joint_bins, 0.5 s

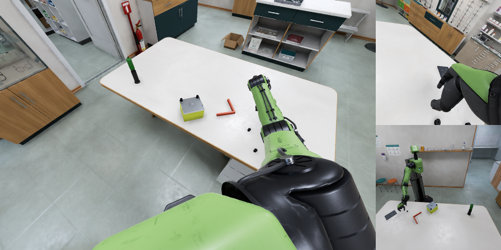R joints 28 43 57 -98 105, 433 -623 892, 7 -5 -100, -62 -79 -1, 20, tips 15 23 124, 15 71 125, 7 43 74, -10 41 66. Torso joints 762. Base. Head -22 56. Camera 116 -27 1505, 52 -21 -83, -38 -93 0

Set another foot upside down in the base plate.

98 114 142 108 161 53 128 128 128 128 128 128 128 128 128 128 128 128 128 128 128 128 128 128
